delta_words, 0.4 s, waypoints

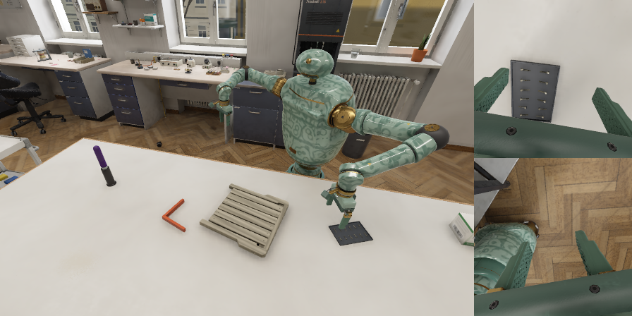R -78 672 1335, 0 100 0, -62 1 78, 58. L 401 720 614, -1 100 0, -8 0 100, 110. Base. Camera 823, 0 58 81, 100 0 0

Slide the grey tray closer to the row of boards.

R right 0 tipaway 0 L right 56 up 2 near 28 ccw 5 B500500500
